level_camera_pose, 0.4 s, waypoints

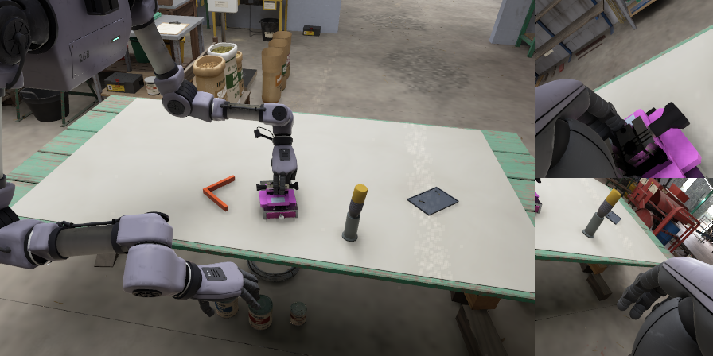R -70 656 496, 15 99 8, 86 -17 48, 66, tips 14 6 124, 24 87 125, 5 87 125, -14 88 122, -37 87 110. L 43 752 1011, -2 100 1, -6 -1 100, 30, tips 15 -23 125, 22 -68 125, 5 -69 125, -12 -43 55, -28 -40 51. Base. Camera 827, 1 58 82, 100 -1 0
R483664374515599508586483548066t500500500i500500500m500500500r500500500l500500500 L511688503498600501494499600030t500500500i500500500m500500500r500500500l500500500 B500500500

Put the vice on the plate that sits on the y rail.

Rm500501500 L511688503498600501494499600034t500503500i500497500m500497500r500501501
